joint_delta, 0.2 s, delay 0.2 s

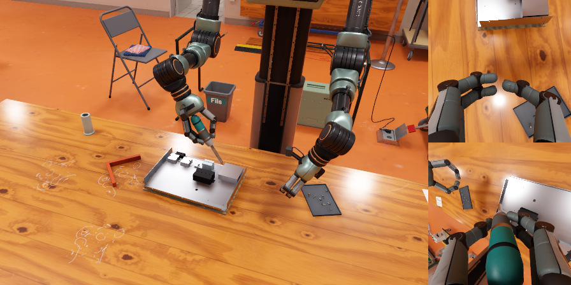R joints 7 4 92 35 -96 78, 459 -139 220, 1 52 -86, 27 -83 -49, 19, tips 0 -18 145, 12 19 146, -12 16 146. L joints 18 0 59 27 -78 -15, 500 136 115, 0 -44 -90, -99 14 -7, 7, tips 0 13 129, 12 -11 130, -12 -11 130. Torso joints 932. Base. Camera 1317 167 827, -78 -26 -57, -32 95 2

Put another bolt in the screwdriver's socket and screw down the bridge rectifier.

R434538580433482567485t500524489i500477491m500483493 L469510522439511198501t500499500i500500500m500501500
